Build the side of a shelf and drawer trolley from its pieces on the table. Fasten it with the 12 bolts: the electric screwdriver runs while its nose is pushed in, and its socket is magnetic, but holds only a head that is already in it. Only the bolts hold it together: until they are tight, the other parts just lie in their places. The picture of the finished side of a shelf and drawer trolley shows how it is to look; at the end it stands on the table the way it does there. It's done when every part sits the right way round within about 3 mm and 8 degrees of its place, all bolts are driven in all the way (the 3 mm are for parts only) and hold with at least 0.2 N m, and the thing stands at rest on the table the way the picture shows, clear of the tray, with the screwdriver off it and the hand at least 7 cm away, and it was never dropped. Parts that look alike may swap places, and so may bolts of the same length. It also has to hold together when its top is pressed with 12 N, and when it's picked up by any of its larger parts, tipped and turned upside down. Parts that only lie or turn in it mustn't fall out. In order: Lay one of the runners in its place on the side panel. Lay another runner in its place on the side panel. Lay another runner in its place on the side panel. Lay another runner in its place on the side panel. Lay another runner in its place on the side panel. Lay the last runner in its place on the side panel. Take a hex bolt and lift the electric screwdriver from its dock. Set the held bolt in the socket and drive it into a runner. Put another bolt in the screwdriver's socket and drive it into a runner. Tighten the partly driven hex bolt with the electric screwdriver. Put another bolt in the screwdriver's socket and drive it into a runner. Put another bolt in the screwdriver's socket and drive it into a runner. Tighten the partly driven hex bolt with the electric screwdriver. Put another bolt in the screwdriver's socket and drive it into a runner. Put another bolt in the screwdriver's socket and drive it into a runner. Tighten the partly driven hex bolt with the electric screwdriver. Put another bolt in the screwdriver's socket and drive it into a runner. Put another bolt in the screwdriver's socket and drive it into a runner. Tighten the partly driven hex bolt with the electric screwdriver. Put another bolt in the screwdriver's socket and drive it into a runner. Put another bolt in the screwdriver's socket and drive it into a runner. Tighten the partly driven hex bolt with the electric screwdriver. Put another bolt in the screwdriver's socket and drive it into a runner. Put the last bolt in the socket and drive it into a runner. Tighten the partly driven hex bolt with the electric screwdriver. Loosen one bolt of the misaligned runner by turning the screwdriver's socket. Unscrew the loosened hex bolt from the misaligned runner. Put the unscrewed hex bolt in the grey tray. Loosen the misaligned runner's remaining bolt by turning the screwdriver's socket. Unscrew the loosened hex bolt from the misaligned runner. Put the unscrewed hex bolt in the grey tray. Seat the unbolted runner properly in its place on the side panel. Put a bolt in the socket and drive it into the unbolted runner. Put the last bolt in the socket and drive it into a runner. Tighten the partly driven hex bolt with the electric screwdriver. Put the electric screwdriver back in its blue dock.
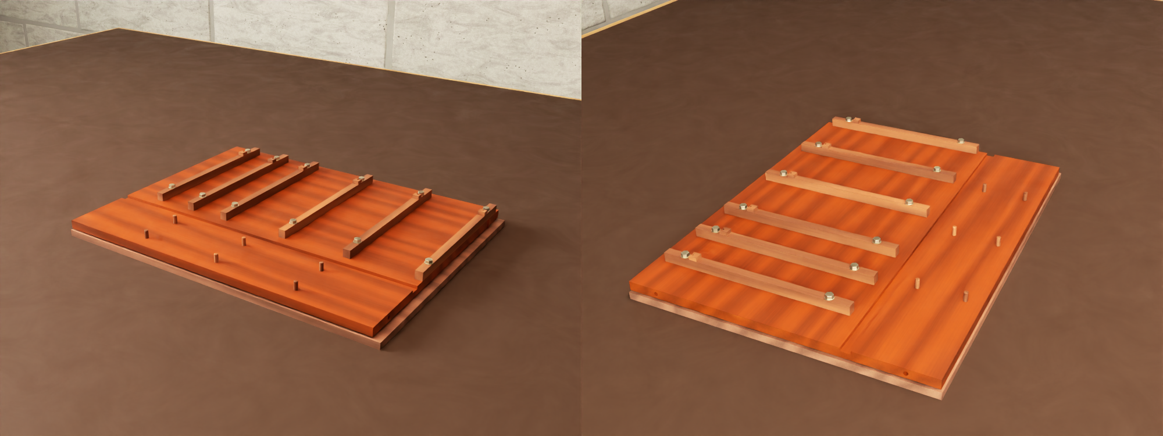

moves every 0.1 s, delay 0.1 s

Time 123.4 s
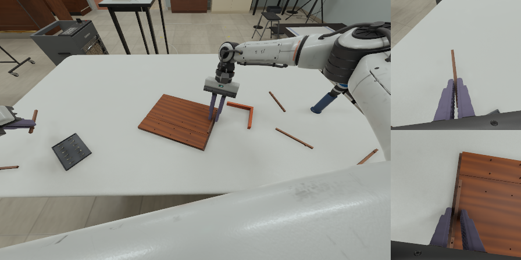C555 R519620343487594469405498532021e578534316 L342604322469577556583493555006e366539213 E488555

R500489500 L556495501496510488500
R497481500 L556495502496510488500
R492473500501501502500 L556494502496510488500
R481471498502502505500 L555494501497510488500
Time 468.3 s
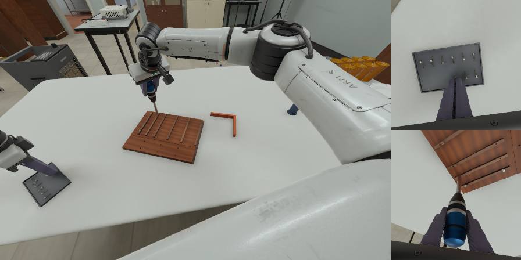C550 R447591376465585540426501433037e539529322 L366621296500600499414500551001e374560220 E480550

R500502500
R500499500
R500498499
hold
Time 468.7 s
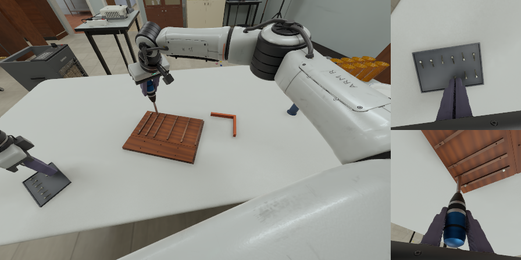C550 R448590375465585540426501433037e539529322 L366621296500600499414500551001e374560220 E480550

hold
hold
hold
hold
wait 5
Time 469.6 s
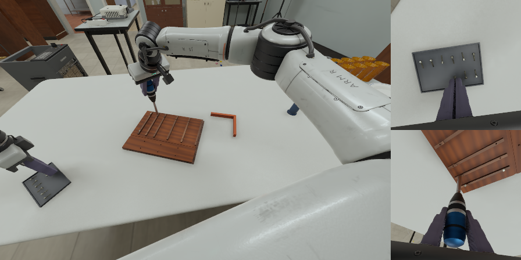C550 R448590375465585540426501433037e540529322 L366621296500600499414500551001e374560220 E480550

hold
hold
hold
hold
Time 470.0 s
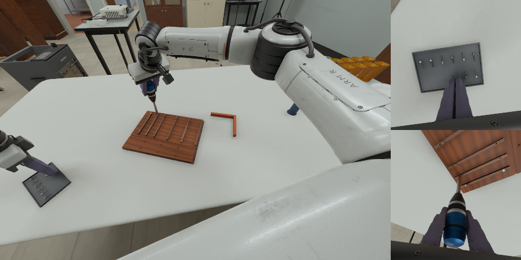C550 R448590375465585540426501433037e540529322 L366621296500600499414500551001e374560220 E480550

hold
hold
hold
hold
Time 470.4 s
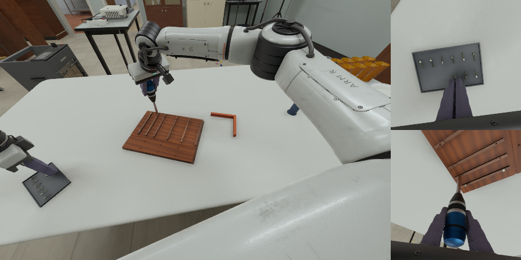C550 R448590375465585540426501433037e540529322 L366621296500600499414500551001e374560220 E480550

hold
hold
hold
hold
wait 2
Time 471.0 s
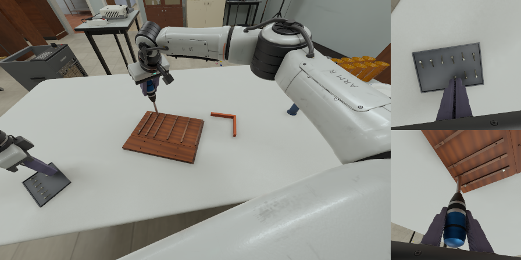C550 R448590375465585540426501433037e540529322 L366621296500600499414500551001e374560220 E480550

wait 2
R500501500
R500503500
R500504500
R500506500
R500506500
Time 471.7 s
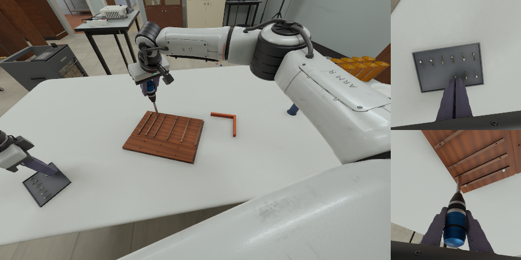C550 R447591375465585540426501433037e539529322 L366621296500600499414500551001e374560220 E480550

R500506500
hold
hold
hold
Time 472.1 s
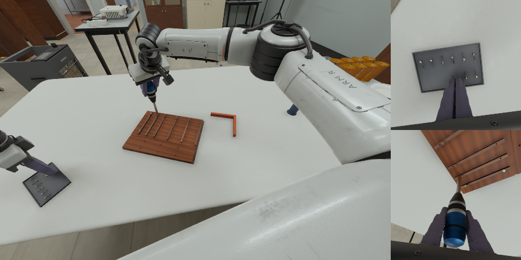C550 R447591376465585540426501433037e539529322 L366621296500600499414500551001e374560220 E480550

hold
hold
hold
hold
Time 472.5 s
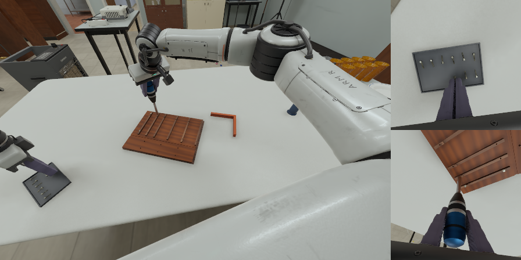C550 R447591376465585540426501433037e539529322 L366621296500600499414500551001e374560220 E480550

hold
hold
hold
hold
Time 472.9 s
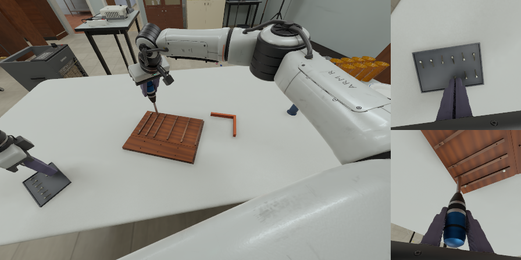C550 R447591376465585540426501433037e539529322 L366621296500600499414500551001e374560220 E480550

hold
hold
hold
R500501500
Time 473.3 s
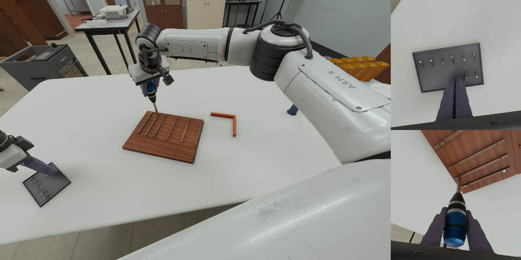C550 R447591376465585540426501433037e539529322 L366621296500600499414500551001e374560220 E480550

R501498500
hold
R500499500
R500499500
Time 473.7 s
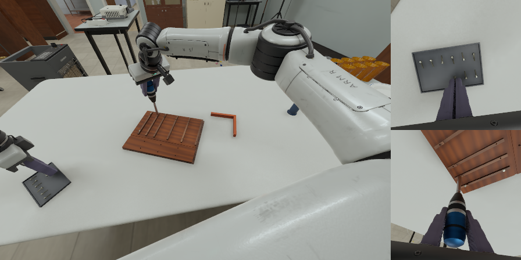C550 R448591375464585540426500433037e540529322 L366621296500600499414500551001e374560220 E480550

hold
hold
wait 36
R500499499 L500499499
R501500496504500500500e506493500 L500492500
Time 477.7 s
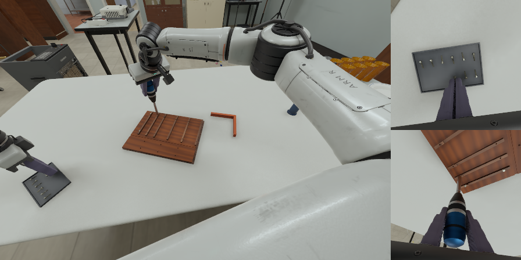C550 R448591375465585539426500433037e540529322 L366621296500600499414500551001e374560220 E480550

R502501491509500501500 L500483500
R502501487513500501500 L505476501501496498500
R502502485515500501500 L511473503501492495500
R501503485515500501500 L516482504501489492500
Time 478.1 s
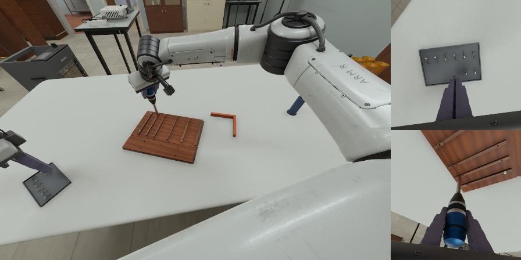C550 R448591371463577552426509434037e543526323 L367613296502600500412501548001e373558220 E480550

R502504487514500502500 L520494505501486491500
R501503489512500501500 L522500505500485490500
R501500491510499501500 L522499505500485490500
R500495495506499500500 L522499505500484490500e500501498
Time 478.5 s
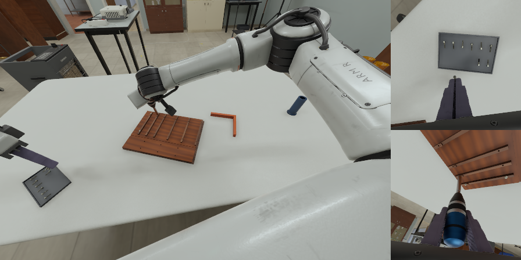C550 R449591365461564566425521437037e545525323 L375610298515599503405514528001e373558220 E480550

R500488499502500500500 L522498505499485490500
R500486497499499500500 L521498505499485490500
R501491492498498500500 L521499505499485490500
R501493490498497499500 L522499505498486489500
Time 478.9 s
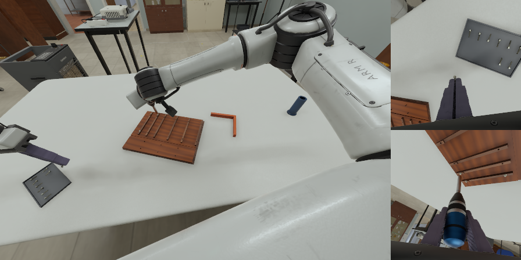C550 R449588363460562567427522436037e546523322 L384609300529596508404528505001e374559220 E480550

R501492489498497499500 L521498505497486489500
R501492489498497499500 L521498505496486489500
R501493489498497499500 L521497505496486489500
R501492488497497499500 L521498505496486489500
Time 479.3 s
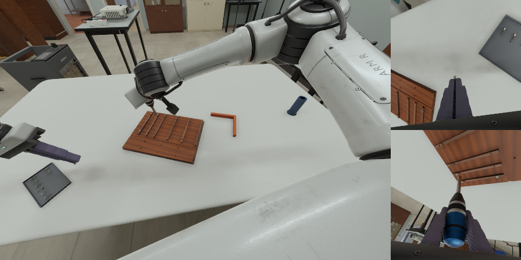C550 R450585358458565563430521432037e548520322 L393609303542590511412544483001e375562220 E480550

R501491486496496499500 L522498505496486489500
R501490485497496499500 L522497505495487489500
R501490486497496499500 L522498505494487488500
R501490486496496499500 L522498505494488488500
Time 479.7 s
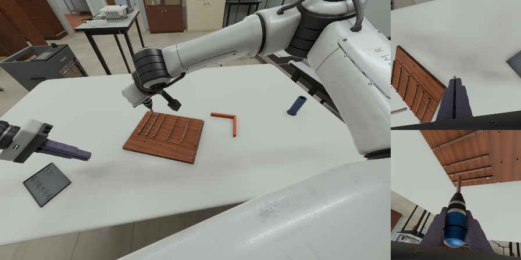C550 R450581352455569557434518427037e551517322 L403608305554583515426555462001e375565220 E480550

R501490485496496499500 L521498506494488488500
R501489485497496499500 L521497506493488488500e501504500
R501489485497496498500 L521498505492488488500
R501490486497496498500 L520497504492489488500
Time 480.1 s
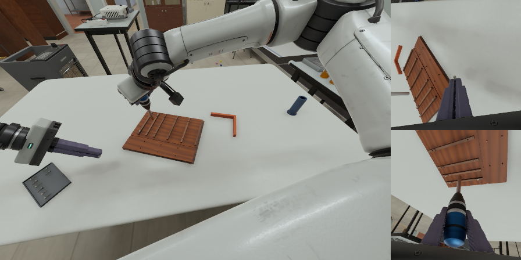C550 R451577346453573550439515422037e554514321 L412607307566573518446562443001e376567220 E480550

R501490486497496499500 L520498504492490488500
R501491485496496499500 L520497505492490488500
R501491485496496499500 L520496504491490488500
R502490485496496499500 L520496504491490488500
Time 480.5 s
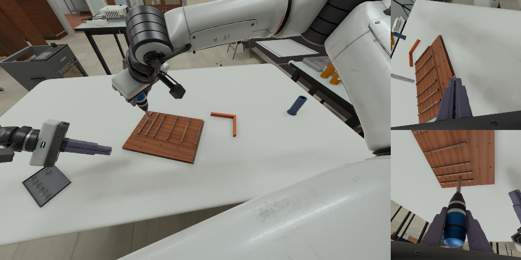C550 R451573339452577543445512417037e555512320 L421607309575562521469562428001e378570220 E480550

R502490485497496499500 L520497504491491488500
R502490486497496499500 L521497504490492488500
R502490486496496499500 L521497504490492487500
R501490485496496499500 L520496504490492487500
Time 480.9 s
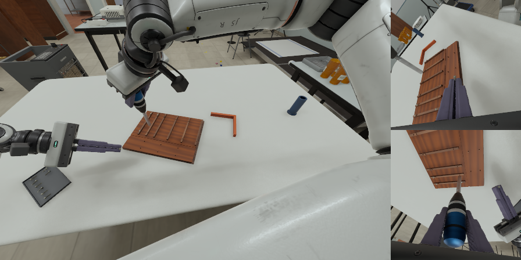C550 R452569333451580536450508414037e557510320 L430606311583551524491554417001e380574220 E480550

R501490485497496499500 L519496505489493487500
R501491487497496499500 L519496504489493487500
R502493489497497499500 L519497504489494488500
R501494489497497499500 L520496504489495488500
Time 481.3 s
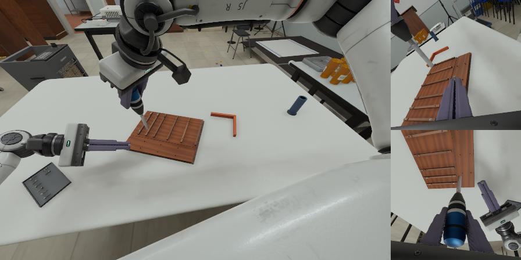C550 R453565327451582529456505410037e559508319 L439604313589537526510540409001e382578221 E480550

R501494488497497499500 L520496504488495487500
R501494488498497499500 L520497504488495487500
R501494489498497499500e500495497 L519496505488496487500
R501498492498498499500 L518496504489497488500e506507504
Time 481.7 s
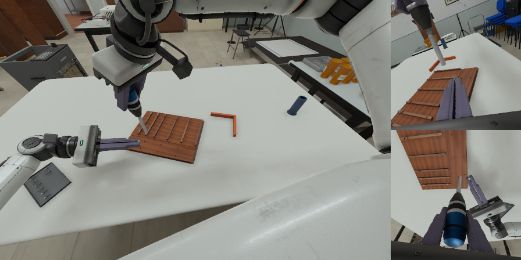C550 R454563322451584523460502408037e559508319 L448603315593524527523519405001e386583222 E480550

R501502497 L515497504490497489500
R500504498 L512497503492498492500
R500504498499499500500 L508499501495499495500
R500504498 L504499500498499497500
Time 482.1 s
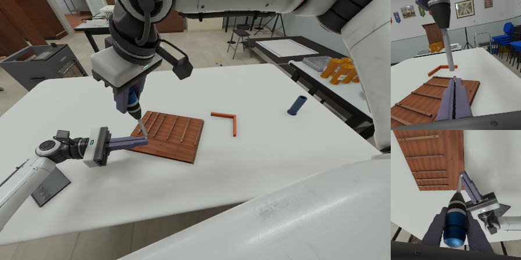C550 R454564320451585521461501408037e559507318 L454601316595513528528502404001e388586224 E480550

R500504499
hold
R501500499
L500500500
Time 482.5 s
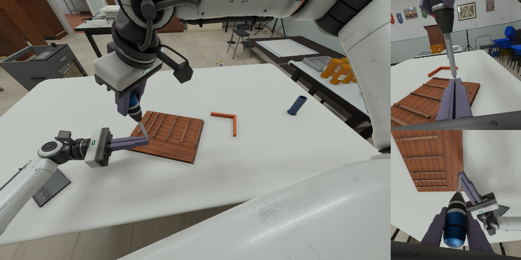C550 R454566320451585520462500408037e559508319 L455601316595512529529501404001e389586223 E480550

hold
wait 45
R500500500
R500501500500501500500
R500501500500503500500
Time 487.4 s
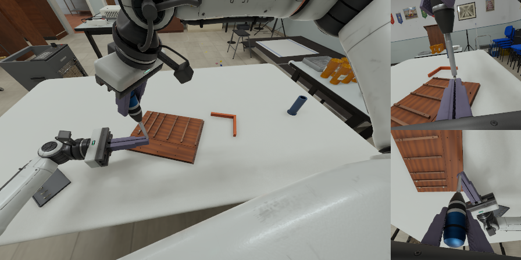C550 R454566320451585520462500408037e559508319 L455601316595512529529501404001e389586223 E480550

R500501500500505500500
R501501501500507500500
R501501502500511500500
R502501502500516500500
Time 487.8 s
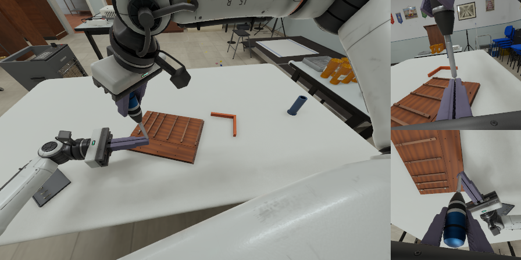C550 R454567320453585525453500412037e558507319 L455602316595512528529501404001e389586223 E480550

R502500502500518499500
R502500502500519499500
R503500502500519500500
R503500501500518500500
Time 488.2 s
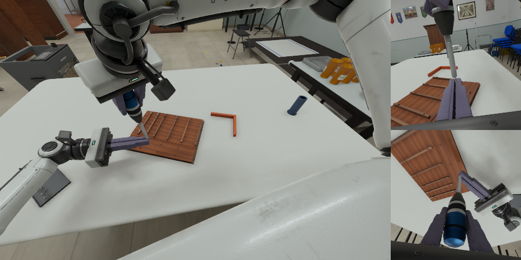C550 R455567321462585537431500428037e551503316 L455602316595512528529501404001e389586223 E480550

R503500501500518499500
R502499501500519499500
R502499501500519500500
R503499500500518500500e482491490
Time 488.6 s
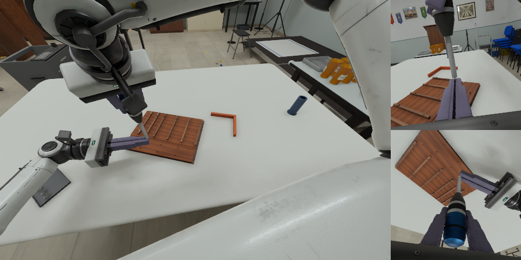C550 R456567321474585546413500451037e543499312 L455601316595512528528501404001e389586224 E480550

R503499500500518500500
R503499500500518500500
R503500501500519500500
R503499501500519500500
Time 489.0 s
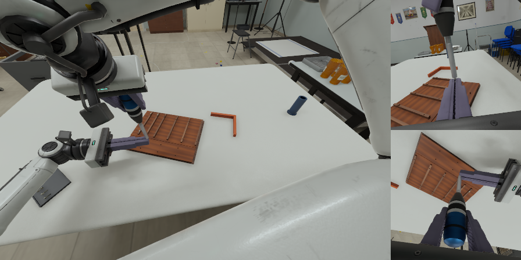C550 R457567321488585552403500478037e535496308 L455601316595512528529501404001e389586224 E480550

R503499500500518500500
R503499499500518500500
R502499499500516500500
R501500499500512500500
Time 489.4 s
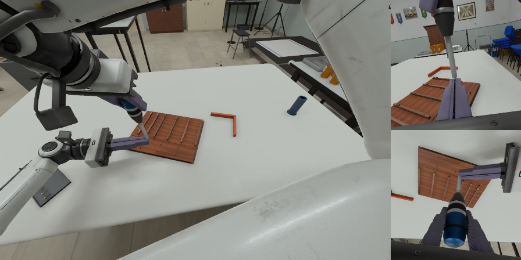C550 R458567321504585553400500506037e527496304 L455601316595512528529501404001e389586223 E480550

R500500500500501500500
R499499500500490500500
R499499500500491500500
hold
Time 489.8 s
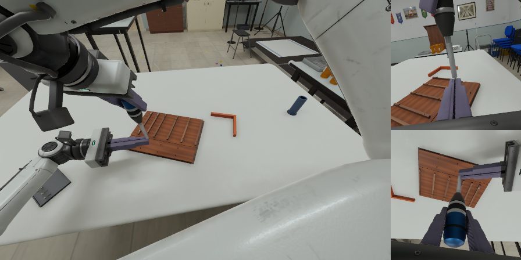C550 R458567321502585553400500504037e526496304 L455602316595512529529501404001e389586223 E480550

R499499500500499500500
hold
hold
hold
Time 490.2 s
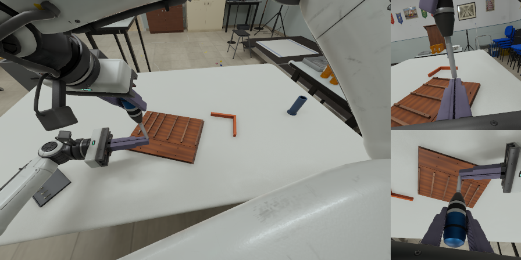C550 R458567321502585553400500503037e527496304 L455601316595512529529501404001e389586223 E480550

hold
hold
hold
hold
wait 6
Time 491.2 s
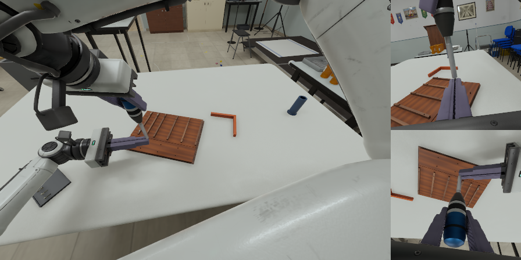C550 R458567321502585553400501503037e527496304 L455601316595512529529501404001e389586223 E480550

hold
hold
hold
hold
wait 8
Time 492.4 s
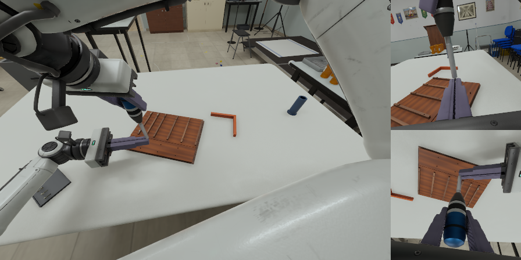C550 R458567321502585553400501503037e527496304 L455601316595512529529501404001e389586223 E480550

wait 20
L500500500500500500514
L500500500500500500511
hold
hold
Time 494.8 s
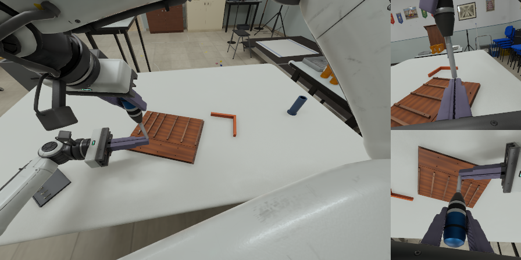C550 R458567321502585553400500503037e527496304 L455601316595512529529501404001e389586223 E480550

hold
R503499502500499500500 L495500498
R508498506500498500500 L488499496
R503502513500494500500 L479500494497500503500
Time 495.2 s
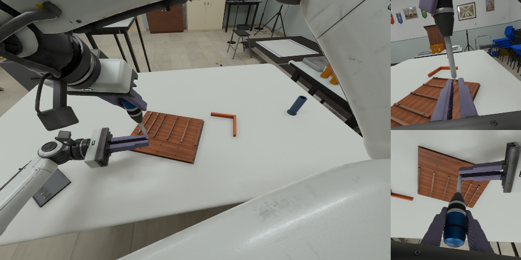C550 R458567321501585553400500502037e528496304 L454601316595512529529501404012e389586223 E480550

R491508520500489500500 L470501493494500506500
R482514525500486500500 L465504492492499509500
R478517528500483500500 L466507492490498511500
R478518530500482500500 L469507493488498512500
